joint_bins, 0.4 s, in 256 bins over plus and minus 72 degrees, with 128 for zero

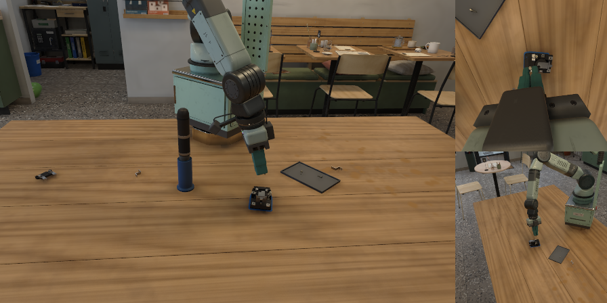R joints -23 55 36 111 -38 24 -55, 246 356 96, -17 17 -97, 69 72 1, 6. Camera 868 742 508, -70 -55 -45, -63 77 3

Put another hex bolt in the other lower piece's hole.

140 140 128 127 128 118 122 0
